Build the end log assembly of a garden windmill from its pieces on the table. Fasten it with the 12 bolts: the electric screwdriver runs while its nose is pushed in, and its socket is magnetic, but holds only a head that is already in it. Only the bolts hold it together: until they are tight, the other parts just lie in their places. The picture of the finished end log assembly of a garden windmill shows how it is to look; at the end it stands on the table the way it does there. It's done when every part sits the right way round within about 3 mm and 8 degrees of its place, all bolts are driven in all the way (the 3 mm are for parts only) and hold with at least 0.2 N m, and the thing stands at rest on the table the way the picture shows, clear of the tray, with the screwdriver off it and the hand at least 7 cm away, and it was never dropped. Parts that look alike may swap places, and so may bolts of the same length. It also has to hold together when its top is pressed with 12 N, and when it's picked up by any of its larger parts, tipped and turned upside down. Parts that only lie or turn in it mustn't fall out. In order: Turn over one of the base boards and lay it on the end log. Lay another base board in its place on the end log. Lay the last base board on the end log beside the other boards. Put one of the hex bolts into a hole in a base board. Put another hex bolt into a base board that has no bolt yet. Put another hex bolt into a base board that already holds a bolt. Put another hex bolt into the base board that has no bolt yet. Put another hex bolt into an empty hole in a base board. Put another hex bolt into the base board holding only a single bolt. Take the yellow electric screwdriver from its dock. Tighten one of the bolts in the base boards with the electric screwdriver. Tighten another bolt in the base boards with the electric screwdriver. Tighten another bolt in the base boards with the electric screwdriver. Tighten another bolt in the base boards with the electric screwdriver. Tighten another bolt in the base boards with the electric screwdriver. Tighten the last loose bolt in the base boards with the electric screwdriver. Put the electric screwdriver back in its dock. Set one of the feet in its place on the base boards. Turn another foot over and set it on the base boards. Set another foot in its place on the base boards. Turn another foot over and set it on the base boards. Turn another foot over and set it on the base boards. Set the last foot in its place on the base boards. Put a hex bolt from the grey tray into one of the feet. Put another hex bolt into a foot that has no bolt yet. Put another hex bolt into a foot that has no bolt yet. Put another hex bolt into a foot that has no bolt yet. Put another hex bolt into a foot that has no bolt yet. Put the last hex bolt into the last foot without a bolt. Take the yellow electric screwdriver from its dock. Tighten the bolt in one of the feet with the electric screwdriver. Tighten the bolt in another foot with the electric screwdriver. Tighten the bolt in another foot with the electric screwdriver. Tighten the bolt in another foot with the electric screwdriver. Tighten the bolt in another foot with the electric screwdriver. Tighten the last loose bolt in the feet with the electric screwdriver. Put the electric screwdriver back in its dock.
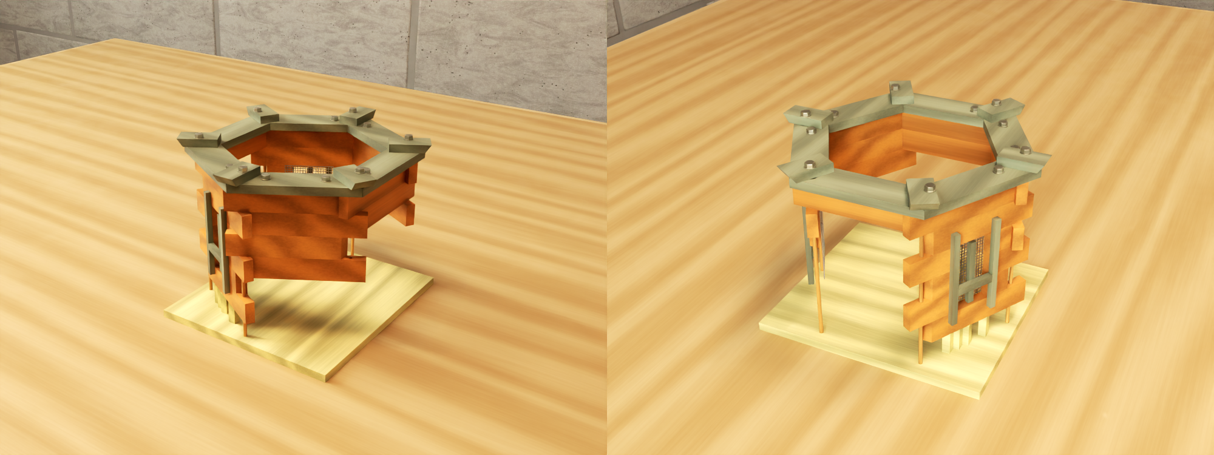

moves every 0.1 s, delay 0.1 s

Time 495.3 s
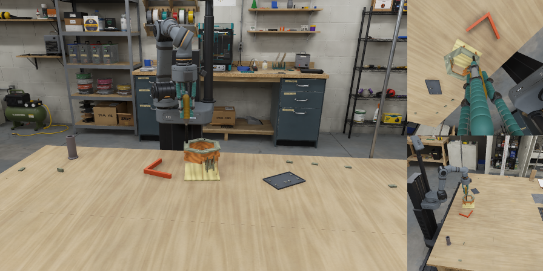C520 R481588556503600499403503525030e456507610

hold
hold
hold
hold
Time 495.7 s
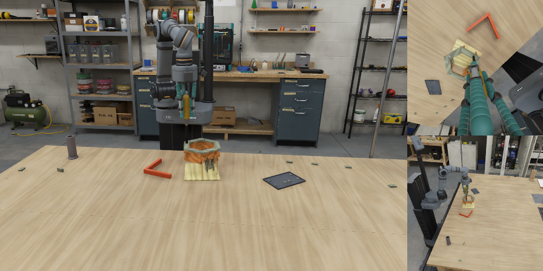C520 R481588556502600499403503525030e456507610

hold
hold
hold
R499508500
hold
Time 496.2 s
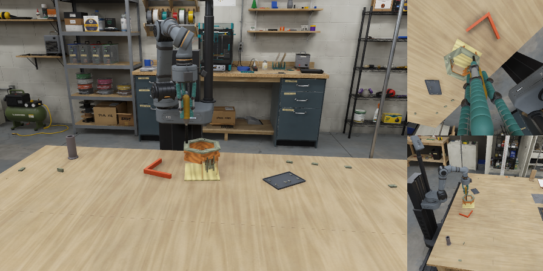C520 R481588556502600499403503525030e456507610

hold
R500508499
hold
hold
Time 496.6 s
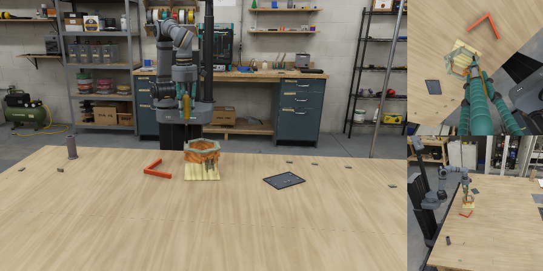C520 R481588556502600499403503525030e456507610

hold
hold
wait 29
R499505499
R499501499
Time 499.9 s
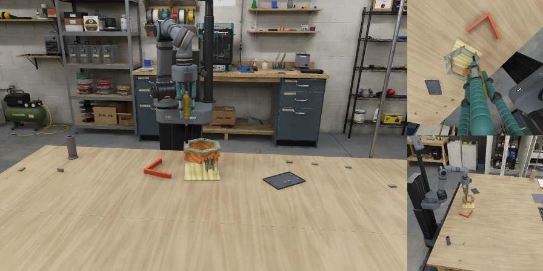C520 R481588556502600499403503525030e456507610

R494499500499500496500
R487501502498500490500
R482502504497500486500
R481503504497500486500
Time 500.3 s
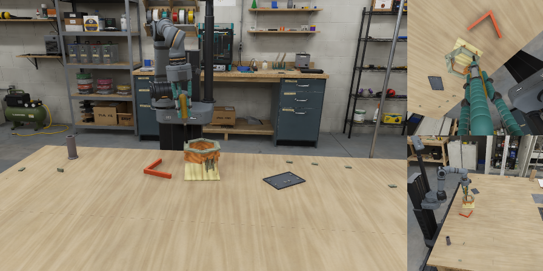C520 R478587557513599497404514525030e452507613

R483504504497500487500
R485505504497500487500
R485505503497500488500
R486505503498500490500
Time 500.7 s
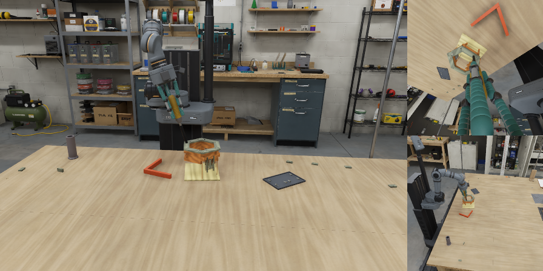C520 R471588559535593491409536523030e441506622

R490502501499500495500
R495499501
R497497501500500500500
R496495502500500497500
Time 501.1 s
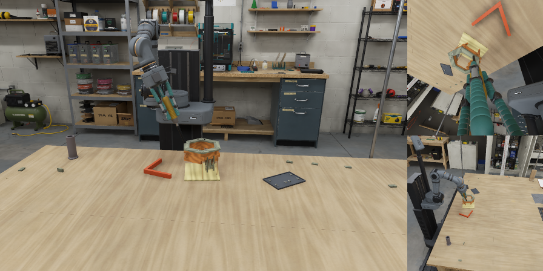C520 R467589559541590489412543522030e436506624

R487490503502505497500
R478484505505511500500
R467486509508517502500
R456493511510521502500
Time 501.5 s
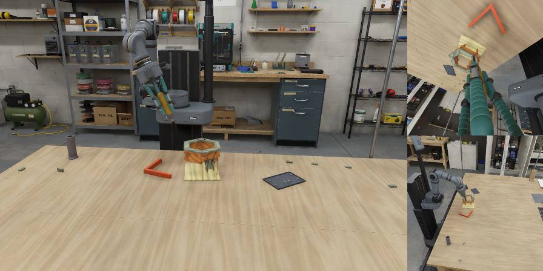C520 R460584561542590489416543534030e435506626

R450498513511523502500
R448499513511524503500
R450499513511525504500
R451498514510525504500
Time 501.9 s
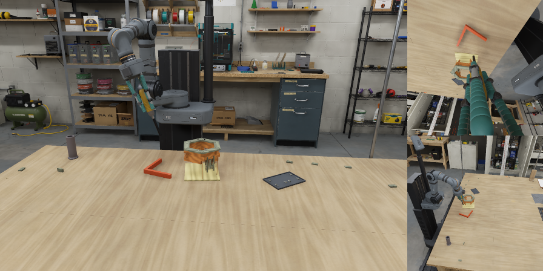C520 R438583567535593490433533567030e431506630

R450499513510524504500
R449499512509525504500
R449500512508525504500
R450499514508525504500
